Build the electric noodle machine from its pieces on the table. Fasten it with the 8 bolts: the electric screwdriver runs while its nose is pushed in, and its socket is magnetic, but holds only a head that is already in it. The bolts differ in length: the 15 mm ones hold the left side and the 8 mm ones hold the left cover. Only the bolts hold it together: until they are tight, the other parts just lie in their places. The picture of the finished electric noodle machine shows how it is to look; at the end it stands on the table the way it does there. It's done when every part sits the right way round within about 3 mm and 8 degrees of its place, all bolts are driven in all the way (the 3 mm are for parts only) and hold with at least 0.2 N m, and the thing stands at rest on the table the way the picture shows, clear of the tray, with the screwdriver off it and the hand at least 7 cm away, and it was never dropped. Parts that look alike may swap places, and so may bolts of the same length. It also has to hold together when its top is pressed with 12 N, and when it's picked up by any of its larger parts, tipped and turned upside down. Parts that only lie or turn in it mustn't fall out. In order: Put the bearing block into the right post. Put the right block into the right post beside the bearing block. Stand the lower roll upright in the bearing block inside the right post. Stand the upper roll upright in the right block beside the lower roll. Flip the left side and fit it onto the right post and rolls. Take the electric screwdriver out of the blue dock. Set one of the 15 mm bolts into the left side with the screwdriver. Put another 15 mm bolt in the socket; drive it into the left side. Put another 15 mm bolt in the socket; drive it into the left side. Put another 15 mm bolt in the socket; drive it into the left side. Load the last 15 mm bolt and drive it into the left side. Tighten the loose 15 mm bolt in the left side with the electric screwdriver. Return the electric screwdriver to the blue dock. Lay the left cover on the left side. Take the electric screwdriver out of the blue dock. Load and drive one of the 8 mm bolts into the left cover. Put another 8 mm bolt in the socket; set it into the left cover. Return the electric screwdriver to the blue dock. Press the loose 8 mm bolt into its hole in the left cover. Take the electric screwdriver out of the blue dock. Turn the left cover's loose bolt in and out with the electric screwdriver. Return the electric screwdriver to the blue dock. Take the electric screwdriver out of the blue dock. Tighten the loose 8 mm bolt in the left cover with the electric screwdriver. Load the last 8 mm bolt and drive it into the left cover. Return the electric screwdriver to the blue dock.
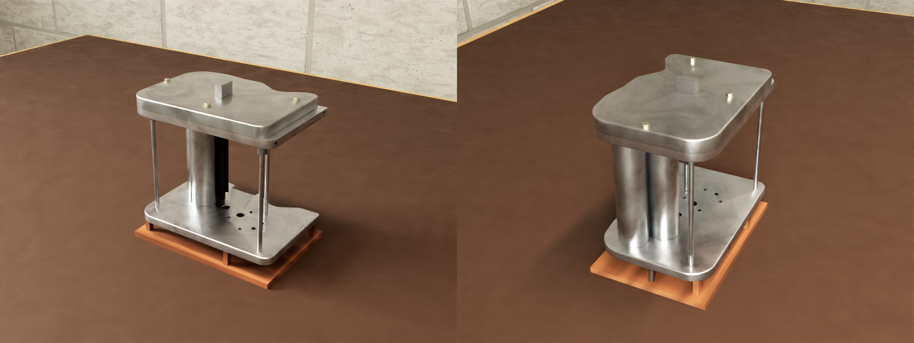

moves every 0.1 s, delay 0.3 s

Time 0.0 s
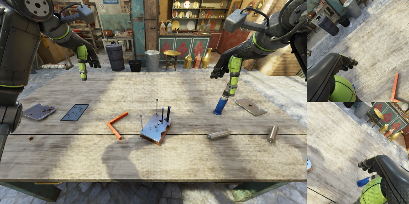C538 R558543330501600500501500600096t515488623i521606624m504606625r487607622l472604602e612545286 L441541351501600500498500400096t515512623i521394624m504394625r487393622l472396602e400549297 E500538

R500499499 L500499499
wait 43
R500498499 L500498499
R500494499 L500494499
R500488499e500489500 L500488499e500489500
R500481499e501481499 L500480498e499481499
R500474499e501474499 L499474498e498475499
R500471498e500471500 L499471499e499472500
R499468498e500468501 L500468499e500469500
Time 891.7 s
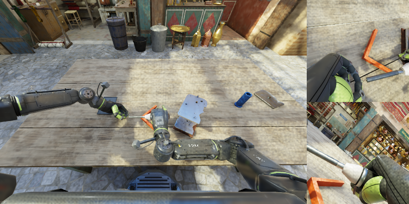C550 R503623331502577563490437577000t515542623i521548625m504546622r488547622l473589609e581610281 L464626327566547442477439424000t519461606i520449608m507455563r490457556l478458551e382555284 E500550

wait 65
L501498499
L503497498500499500500
L505497498
L506497498
L505497498
L504498498
hold
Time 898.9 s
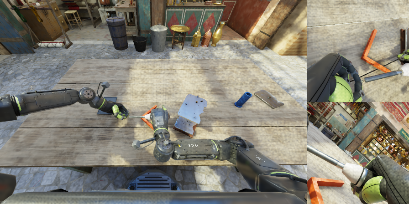C550 R503623331502577563490437577000t515542623i521548625m504546622r488547622l473589609e581610281 L465625327567547442477439424000t519461606i520449608m507455563r490457556l478458551e382555285 E500550

L502499498
hold
L501500498
hold
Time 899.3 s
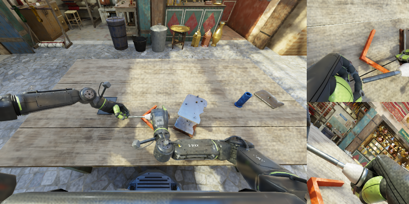C550 R503623331502577563491437577000t515542623i521548625m504546622r488547622l473589609e581610281 L466625327567547442477439424000t519461606i520449608m507455563r490457556l478458551e382555285 E500550

L502499498
hold
Rm500497499
Lt501495498
hold
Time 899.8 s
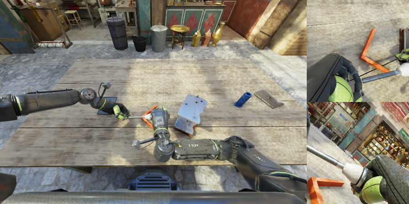C550 R503623331502577563490437577000t514542623i521548625m504546622r488547622l473589609e582610281 L466625326567547442477439424000t519461606i520449608m507455563r490457556l478458551e382555285 E500550

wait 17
L501499499500500501500
L501498499501503505500
L502498499503507510500e510485512
Re500497502 L502497500504509513500
Rt509524489 L502496502505510513500e514481516
Re499505503 L501498500505510513500
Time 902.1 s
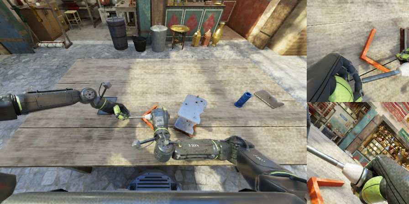C550 R502623331502577563490437577000t514542623i521548625m504546622r488547622l473589609e582609281 L466625326563551441478439424000t519461606i520449608m507455563r490457556l478458551e384552287 E500550

L502494501505510513500e516481514
Re500504501 L501499498503507510500t501496497
hold
hold
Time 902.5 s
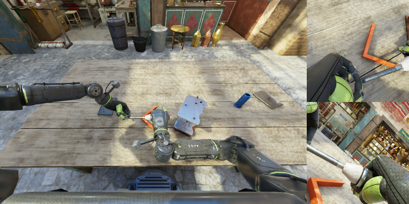C550 R503623331501577564490437577000t515542623i521548625m504546622r488547622l473589609e583610281 L467625326546564438479440423000t519461606i520449608m507455563r490457556l478458551e389547289 E500550

L500502499
hold
R501498499 Li500503498
hold
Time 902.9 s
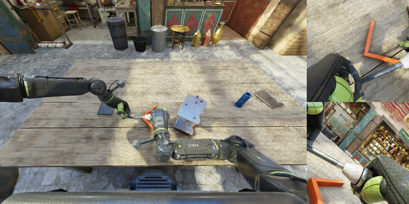C550 R502623331502577563490437577000t515542623i521548625m504546622r488547622l473589609e581610281 L465625327536569437479440423000t519461606i520449608m507455563r490457556l478458551e391543294 E500550

hold
hold
hold
hold
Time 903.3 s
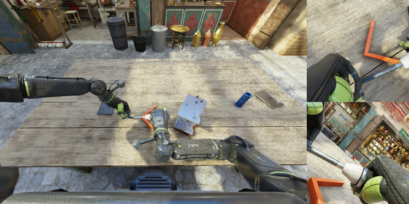C550 R502623331502577563490437577000t515542623i521548625m504546622r488547622l473589609e581610281 L466625327536569437479440423000t519461606i519449608m507455563r490457556l478458551e391543294 E500550

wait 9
L501499499501499500500
L501499499505499499500
L501498498508498499500e490504491
L502498498510497499500
L502499499511497498500e490504490
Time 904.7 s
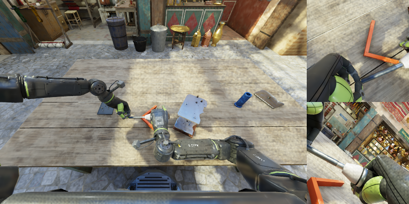C550 R502623331502577563490437577000t515542623i521548625m504546622r488547622l473589609e581610281 L466625327537569438479441422000t519461606i519449608m507455563r490457556l478458551e391543294 E500550

L501499499511498498500
L500498498510497498500e490506489
L500497498510497499500e490508488
Re500502501 L501498498509498499500
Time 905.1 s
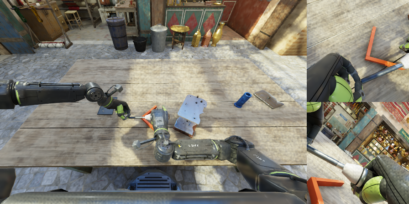C550 R503623331501577563490437577000t515542623i521548625m504546622r488547622l473589609e583609281 L467625326541577451482454413000t519461606i519448608m507455563r490457556l478458551e388544288 E500550

L501499498505499499500
Lt500496498i501504498
L501500499
L501499499
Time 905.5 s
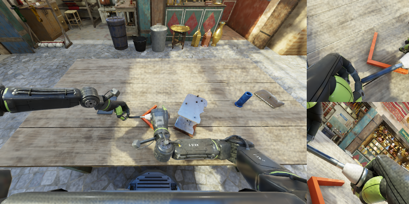C550 R503622331502577563490437577000t514542623i521548625m504546622r488547622l473589609e582610282 L466624327544582462483466407000t519461606i519448608m507455563r490457556l478458551e383545286 E500550

L501499499t500495498
hold
hold
L501498499
hold
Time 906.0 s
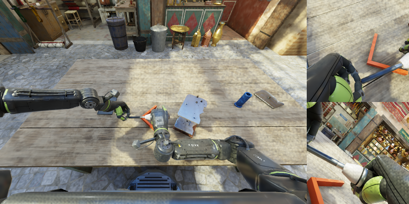C550 R503623331502577563490437577000t515542623i521548625m504546622r488547622l473589609e582610281 L466625327544582463483467407000t519461606i519448608m507455563r490457556l478458551e382546285 E500550

hold
L501499499
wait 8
L501499499
L501499499502499500500
L501499498506498499500
L501499498509498499500
L501499498510498499500
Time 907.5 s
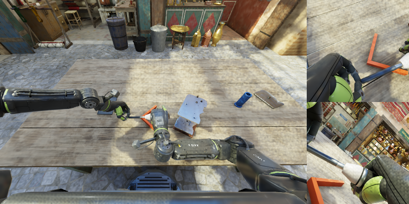C550 R503623331502577563490437577000t515542623i521548625m504546622r488547622l473589609e582610281 L466625327544582463483467407000t518461606i519448608m507455563r490457556l478458551e382546285 E500550

L501498498510498499500
L501499498510497498500
L501499499511497498500
L501499498511497498500
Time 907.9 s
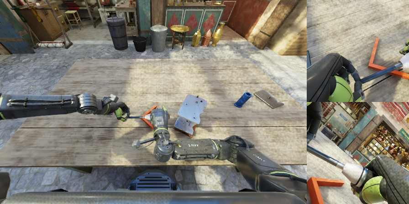C550 R503623331502577563490437577000t515542623i521548625m504546622r488547622l473589609e582610281 L466625328546585476486481403000t518461606i519448608m507455563r490457556l478458551e379549281 E500550

L501498498508498499500
L501498499504499500500
hold
Lt502496497
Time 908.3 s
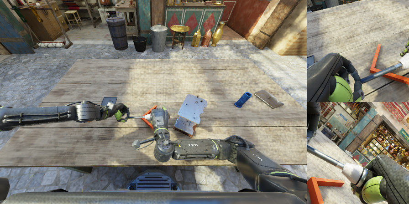C550 R503623331502577563490437577000t515542623i521548625m504546622r488547622l473589609e582610281 L466625328549586491490495401000t518460606i519448608m507455563r490457556l478458551e376555276 E500550

hold
hold
L502500498
hold
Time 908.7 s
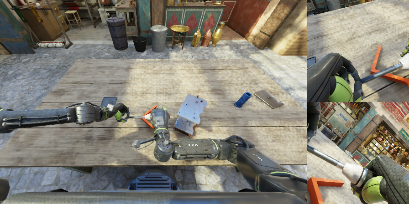C550 R503623332502577563490437577000t515542623i521548625m504546622r488547622l473589609e582610281 L466625328549587492490496401000t518461606i519448608m507455563r490457556l478458551e376555276 E500550

L501498499
hold
hold
L502500499
